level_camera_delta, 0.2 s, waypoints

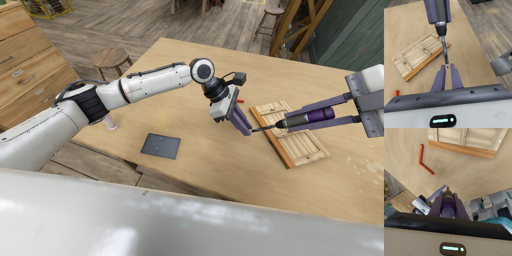R 279 310 224, -55 80 25, 17 40 -90, 29. L 192 406 260, 65 71 -27, -39 0 -92, 16. Base. Camera 533, 0 84 55, 100 0 0

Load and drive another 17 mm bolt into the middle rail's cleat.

R500499499500499500471 L497495501500501500500 B500500500
